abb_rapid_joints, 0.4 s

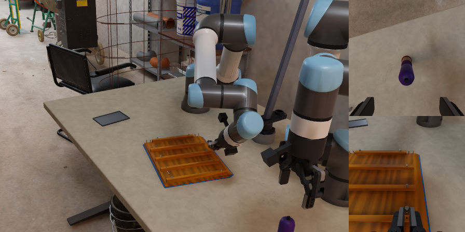R joints 54 43 68 66 105 -14, 332 79 858, -19 -71 -68, -97 26 0, 6. L joints -33 0 98 98 90 -49, 542 577 1054, 0 0 -100, -27 -96 0, 84. Camera 1157 989 1547, -51 -75 -43, -83 55 4
T_ROB_R: MoveAbsJ [54.2,43.3,67.7,66.2,104.9,-14.4], vmax, fine, tool0;
T_ROB_R: g_MoveTo 6.4;
T_ROB_L: MoveAbsJ [-33.4,0.0,98.0,97.9,89.9,-49.2], vmax, fine, tool0;
T_ROB_L: g_MoveTo 84.4;

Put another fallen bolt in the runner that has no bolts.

T_ROB_R: MoveAbsJ [54.1,43.6,68.0,66.7,104.9,-14.5], vmax, fine, tool0;
